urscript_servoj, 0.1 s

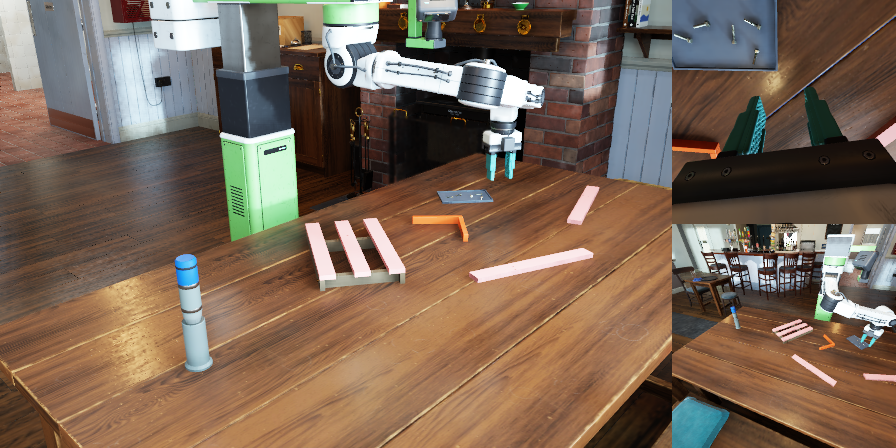R joints 1 87 -104 106 -97 77 -42, 583 331 87, 0 0 -100, 53 85 0, 45. Torso joints 373. Base. Camera 1496 -1205 625, -67 65 -36, 70 71 -3
servoj([0.0108, 1.5217, -1.8135, 1.8504, -1.6864, 1.3512, -0.7251])
rq_move(134)
set_torso([0.373])
set_base([0.000, 0.000, 0.0000])

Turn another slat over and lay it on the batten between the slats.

servoj([0.1002, 1.5380, -1.8046, 1.8270, -1.6625, 1.3526, -0.6934])
rq_move(127)
set_base([0.000, 0.000, 0.0001])
